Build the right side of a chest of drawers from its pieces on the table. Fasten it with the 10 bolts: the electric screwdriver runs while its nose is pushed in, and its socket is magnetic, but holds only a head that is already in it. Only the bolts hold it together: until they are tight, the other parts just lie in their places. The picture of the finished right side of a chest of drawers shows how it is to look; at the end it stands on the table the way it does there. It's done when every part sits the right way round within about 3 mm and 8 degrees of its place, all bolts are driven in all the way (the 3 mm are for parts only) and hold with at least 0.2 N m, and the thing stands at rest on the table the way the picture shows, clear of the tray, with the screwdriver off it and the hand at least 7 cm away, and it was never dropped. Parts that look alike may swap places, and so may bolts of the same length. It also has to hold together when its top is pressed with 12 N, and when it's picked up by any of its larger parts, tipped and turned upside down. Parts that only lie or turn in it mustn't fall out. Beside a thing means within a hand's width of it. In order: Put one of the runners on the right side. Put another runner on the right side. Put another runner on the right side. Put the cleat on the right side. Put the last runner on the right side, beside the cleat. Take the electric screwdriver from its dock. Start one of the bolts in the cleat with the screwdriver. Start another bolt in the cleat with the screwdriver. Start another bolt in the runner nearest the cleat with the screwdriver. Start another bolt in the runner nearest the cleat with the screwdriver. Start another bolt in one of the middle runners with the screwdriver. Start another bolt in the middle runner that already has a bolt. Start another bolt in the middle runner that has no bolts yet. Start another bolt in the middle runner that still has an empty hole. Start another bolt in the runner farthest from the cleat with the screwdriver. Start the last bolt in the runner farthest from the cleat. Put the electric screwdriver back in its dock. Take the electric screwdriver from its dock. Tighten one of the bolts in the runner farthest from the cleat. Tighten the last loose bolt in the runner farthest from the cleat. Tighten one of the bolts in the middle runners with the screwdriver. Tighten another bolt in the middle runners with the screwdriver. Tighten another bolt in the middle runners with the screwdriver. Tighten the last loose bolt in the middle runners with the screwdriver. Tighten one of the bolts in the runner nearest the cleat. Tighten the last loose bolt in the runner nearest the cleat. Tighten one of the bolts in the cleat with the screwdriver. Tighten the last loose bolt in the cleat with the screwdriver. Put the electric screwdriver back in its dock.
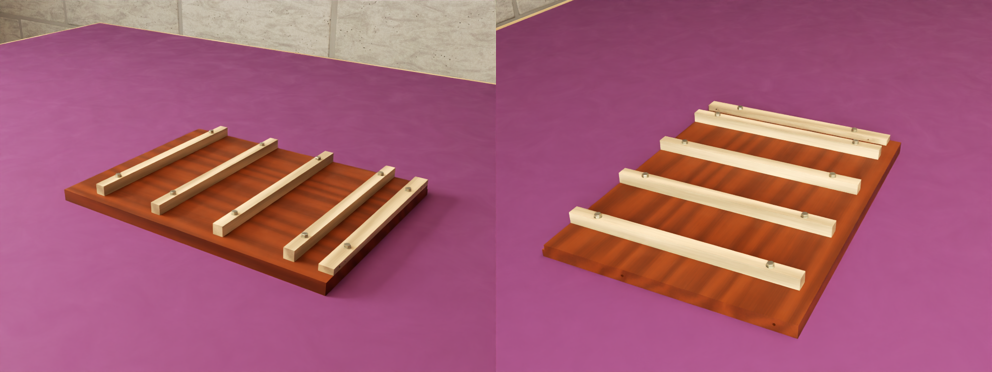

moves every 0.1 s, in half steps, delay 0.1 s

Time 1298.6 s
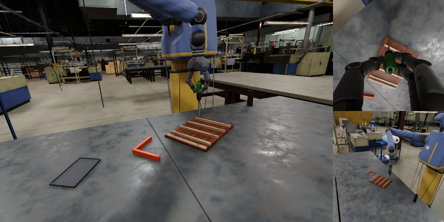C519 R543544471502600501595498468016t500480676i515521678m485515677e446407476

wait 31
R502496501
R503498499
R503498497
R503498499
R503498499
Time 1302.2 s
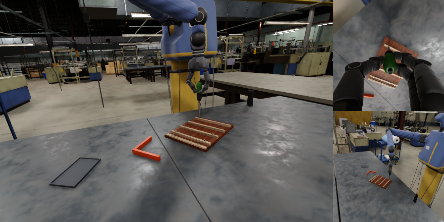C519 R543545470502600501595498468016t500480676i515521678m485515677e447407476

hold
hold
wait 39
R501498504
R501500504
